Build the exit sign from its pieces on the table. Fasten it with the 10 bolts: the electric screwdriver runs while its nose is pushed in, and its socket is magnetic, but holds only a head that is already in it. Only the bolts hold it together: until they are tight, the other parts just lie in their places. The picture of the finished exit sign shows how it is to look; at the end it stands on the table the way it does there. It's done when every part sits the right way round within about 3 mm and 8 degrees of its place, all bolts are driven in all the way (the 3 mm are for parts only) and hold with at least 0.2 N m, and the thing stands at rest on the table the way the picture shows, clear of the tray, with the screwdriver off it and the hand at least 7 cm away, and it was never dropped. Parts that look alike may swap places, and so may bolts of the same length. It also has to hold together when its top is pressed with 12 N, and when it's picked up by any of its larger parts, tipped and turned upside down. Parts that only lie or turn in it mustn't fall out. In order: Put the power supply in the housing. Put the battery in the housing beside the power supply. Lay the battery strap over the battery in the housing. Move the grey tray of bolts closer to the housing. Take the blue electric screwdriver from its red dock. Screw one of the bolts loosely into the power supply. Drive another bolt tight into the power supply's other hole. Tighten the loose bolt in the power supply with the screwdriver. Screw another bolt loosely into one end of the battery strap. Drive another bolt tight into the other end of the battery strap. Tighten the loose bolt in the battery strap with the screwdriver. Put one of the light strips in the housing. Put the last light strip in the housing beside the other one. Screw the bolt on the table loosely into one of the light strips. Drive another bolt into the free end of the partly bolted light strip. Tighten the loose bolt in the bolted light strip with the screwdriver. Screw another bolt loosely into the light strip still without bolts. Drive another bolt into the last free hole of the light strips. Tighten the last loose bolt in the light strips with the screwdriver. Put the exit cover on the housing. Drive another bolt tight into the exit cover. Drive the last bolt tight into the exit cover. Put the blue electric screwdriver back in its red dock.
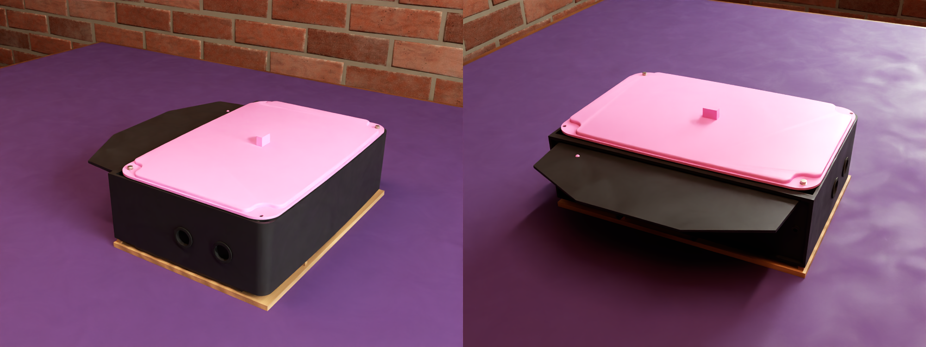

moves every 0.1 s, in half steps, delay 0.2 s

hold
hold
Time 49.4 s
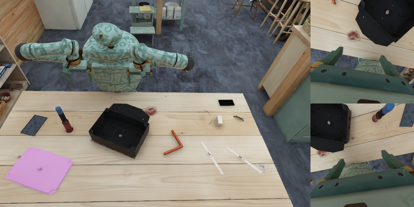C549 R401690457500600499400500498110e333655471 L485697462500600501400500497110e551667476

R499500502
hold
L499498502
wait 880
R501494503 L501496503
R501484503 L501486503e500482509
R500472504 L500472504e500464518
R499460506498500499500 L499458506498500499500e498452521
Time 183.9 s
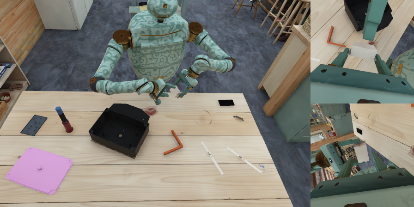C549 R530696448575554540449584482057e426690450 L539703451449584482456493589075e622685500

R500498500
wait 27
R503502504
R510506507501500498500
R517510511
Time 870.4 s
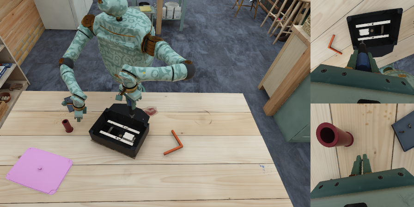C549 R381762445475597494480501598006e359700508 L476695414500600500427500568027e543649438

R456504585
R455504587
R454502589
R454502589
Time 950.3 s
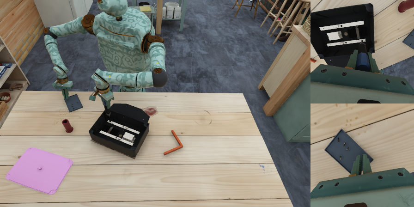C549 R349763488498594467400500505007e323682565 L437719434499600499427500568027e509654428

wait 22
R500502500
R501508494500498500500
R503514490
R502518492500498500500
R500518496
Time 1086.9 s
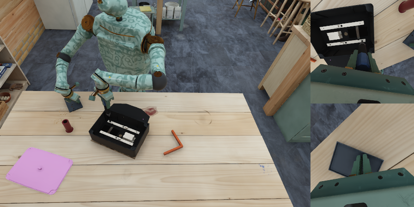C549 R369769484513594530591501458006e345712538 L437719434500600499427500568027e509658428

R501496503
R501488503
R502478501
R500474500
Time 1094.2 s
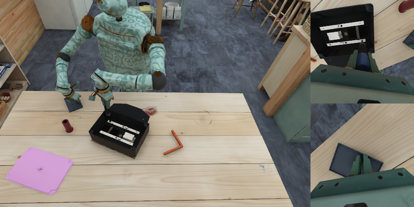C549 R369768484512594531592501461009e344711538 L437719434500600499427500568027e509658428

R498504499500500500497
R499504502500500500496
hold
hold
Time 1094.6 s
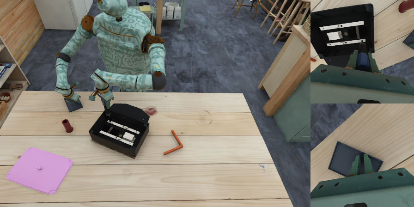C549 R369769484512594531592501461012e345712538 L437719434500600499427500568027e509658428

hold
hold
R499500502500500500497
hold
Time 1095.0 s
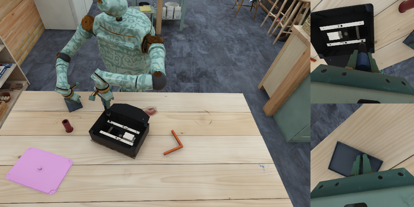C549 R369769484512594531592501461007e345712538 L437719434500600499427500568027e509658428

hold
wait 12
R501500503500500500506
hold
R502500501500500500496
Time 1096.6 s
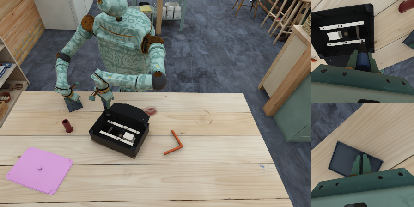C549 R369769484512594531592501461007e345712538 L437719434500600499427500568027e509658428

hold
hold
R502496501
R502492501
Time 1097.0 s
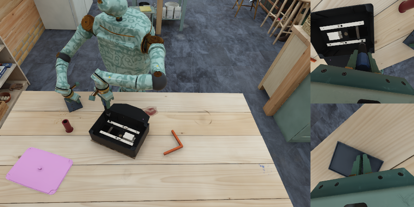C549 R369769484512594531592501461007e345712538 L437719434500600499427500568027e509658428

R500484500
R500476500
R500474500
R502480501e496494498
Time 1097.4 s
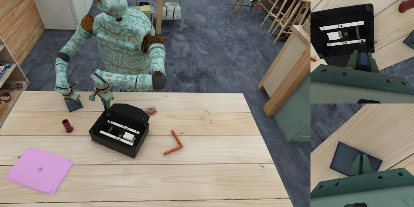C549 R369766484512594531592501461007e343710537 L437719434500600499427500568027e509658428

R502488501
hold
hold
hold
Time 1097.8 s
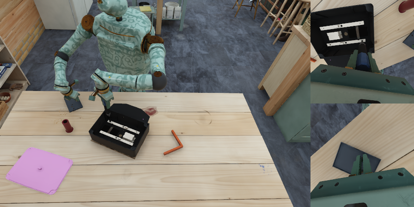C549 R369763484512594531592501461007e343709537 L437719434500600499427500568027e509658428

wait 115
R499498502500500500497
hold
hold
R502498501500500500508
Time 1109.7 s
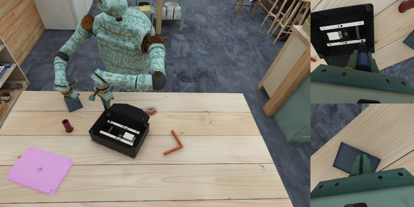C549 R369763484512594531592501461006e342709537 L437719434500600499427500568027e509658428

R497500501
R489502504
R479504507
R470508507
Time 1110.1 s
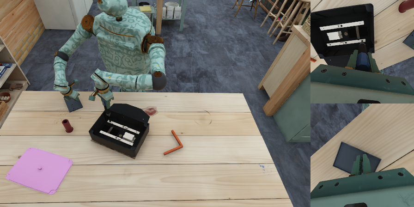C549 R368763484512594531592501461007e342709537 L437719434500600499427500568027e509658428

R465510507
R470512507
R477514506
R487514503
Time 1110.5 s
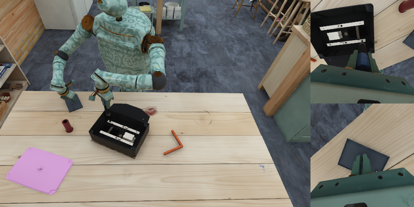C549 R361766486513594531592501461007e341709540 L437719434500600499427500568027e509658428

R495512502
R502508501
R502506501499500502514
R502502501499500502506
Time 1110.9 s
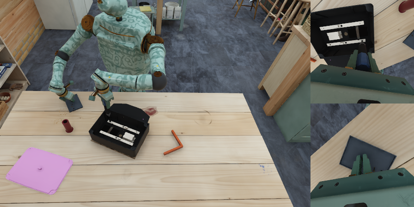C549 R359768486512594531592501461007e342710541 L437719434500600499427500568027e509658428

hold
hold
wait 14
R501494503
R501488503500500500503
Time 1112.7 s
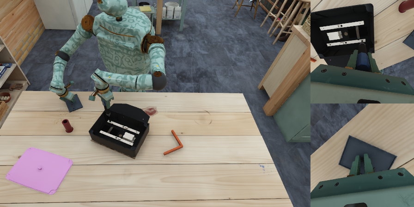C549 R360769486512594531592501461013e342710541 L437719434500600499427500568027e509658428

R501480503500498500500
R500476504500496500496
R501478507500494500500
R501484507500494500500
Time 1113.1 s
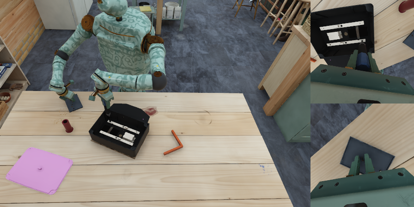C549 R360765486511594531593501463007e341708541 L437719434500600499427500568027e509658428

R500490504
hold
hold
hold
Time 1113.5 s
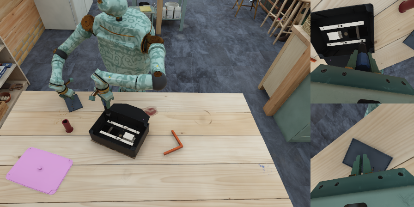C549 R360763487510594531594501465007e339707541 L437719434500600499427500568027e509658428

R502498501
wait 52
R499504502
R499514502500502500500
R499522502
R502522501498502499500
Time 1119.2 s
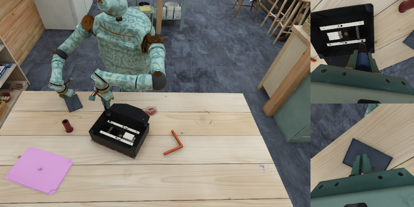C549 R360765487510594532594501465007e340708541 L437719434500600499427500568027e509658428

R502520501e513518504
R502514501
R502508501500500500500
hold
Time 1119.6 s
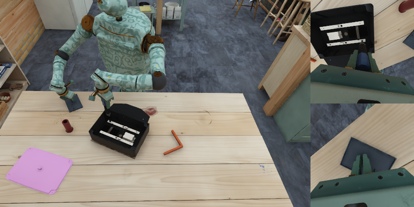C549 R360769487511594531593501464007e342711542 L437719434500600499427500568027e509658428

L500496500
R499502502500500500497
hold
hold
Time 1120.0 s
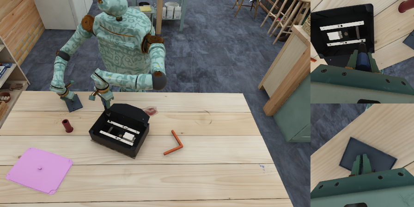C549 R360769487511594531593501464007e342711542 L437719434500600499427500568027e509658428

hold
hold
hold
hold
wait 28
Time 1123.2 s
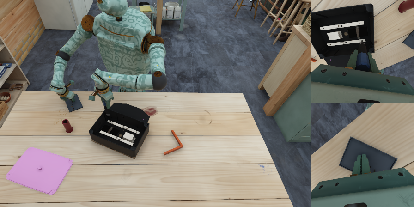C549 R360769487511594531593501464002e342711542 L437719434500600499427500568027e509658428

hold
hold
hold
hold
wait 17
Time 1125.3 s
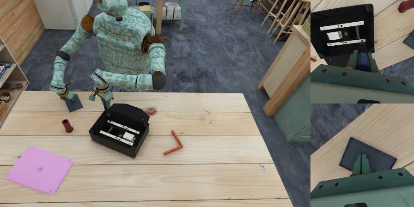C549 R360769487511594531593501464002e342711542 L437719434500600499427500568027e509658428

hold
R500500500 L499496502
R502486501500504500500 L499488502
R505474498501512503500 L502474501
R514468489499540506500 L502450501
R523470480498568508500 L495432502500508500500
R527478477501580507500 L475434506500536500500
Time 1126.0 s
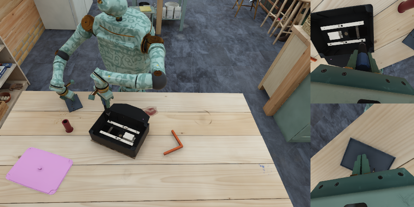C549 R361765486512595530590502456002e340709542 L437715434500600499427500568027e509655428

R525484477505582504500 L457446510500562500500
R523486476505582503500e498498499 L447458512500576500500
R525486477506582501500 L442466514500584500500
R527486477509580500500 L443472516500584500500e436518504
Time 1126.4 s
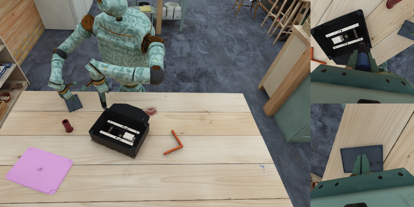C549 R366761481524595519542507410002e339706541 L429701435500600500460500592027e501650428

R526486475511580496500 L443472516502584501500
R528486476513580495500 L443474516502586501500
R528484476514580494500 L446472516500584500500
R527484477516580490500 L448470515500584500500
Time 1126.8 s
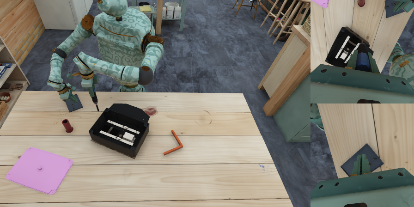C549 R372758475534594508482515403002e338705541 L415695439500600502524498597027e486653430

R527486477519578489500e501504503 L451470514501580503500
R528486476520578486500 L458476513501564503500
R526486475521576484500 L471482510502544501500
R525486477524576483500 L486490506500524500500
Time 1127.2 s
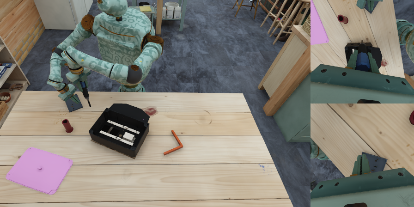C549 R377755471542591499438528427002e338706541 L405690442500600503570498571027e474654434

R525484477527574482500
R524484474528574478500 L502498501499500502500
R524484474528574476500
R525482477530572475500
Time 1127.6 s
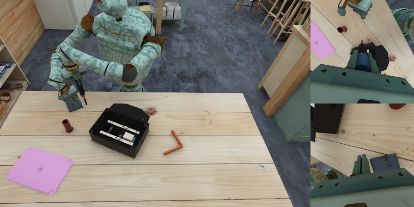C549 R383752465551585488415548479002e338705541 L402689443500600503580498560027e472654435

R524480478531570473500e505508503
R524482478532568471500
R524484478534566468500
R525482477536564467500
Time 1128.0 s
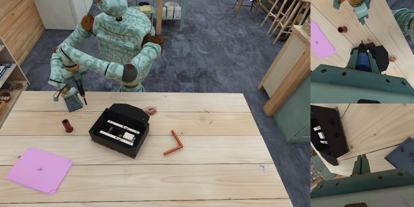C549 R388748460558579477430562536002e339707541 L402689443500600503580499560027e472654435

R526482475537564465500
R526482475538562463500
R527482477539560461500
R527482477540558459500
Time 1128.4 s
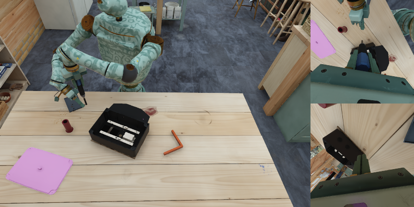C549 R394745454563570468475558578002e340707541 L402689443500600503580498560027e472654435

R527482477541556458500
R524482478542554456500
R521482479539550457500
R517486484533538465500
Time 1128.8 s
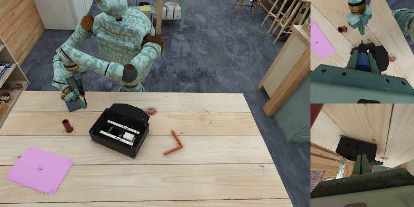C549 R400741448568561459528530591002e341709540 L402689443500600503580499560027e472654435

R512492488524526474500
R507496495512514486500
hold
hold
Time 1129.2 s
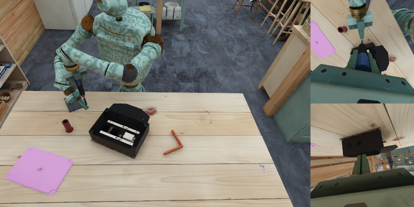C549 R403738445571553453555499583002e342709540 L402689443500600503580499560027e472654435

hold
hold
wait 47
L502502501
L502510501e498516499
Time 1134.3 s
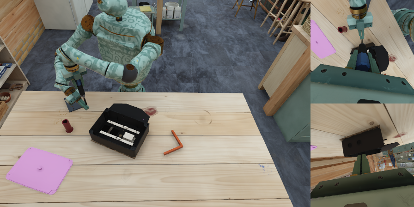C549 R403738445571553453556500583002e342710540 L402689443500600503580499560027e472654435

L501518503
L499524502
L500522500
L501514503
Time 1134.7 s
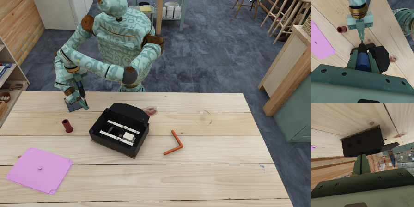C549 R403738445571553453556500583002e342710540 L402693443500600503580499560027e472658435

R502496501 L501508503
L501504503
L501502503500508500500
R499500502 L501500503500524500500
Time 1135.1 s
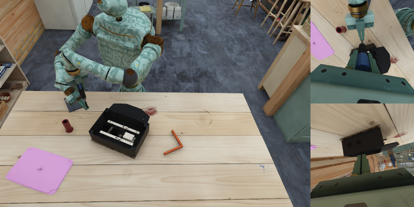C549 R403738445571553453556500583002e342709540 L402696443500600503580499560027e472661435

L499500502500534500500
L499500502500536500500
L501500503500536500500
L501500503500536500500e497500501
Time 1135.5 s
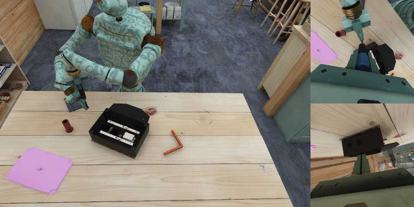C549 R402738445571553453556500583002e342710540 L402697444500600503593499538027e471663435

L501500503500536500500
L499498502500536500500e497494501
L499500502
L501500503500492500500
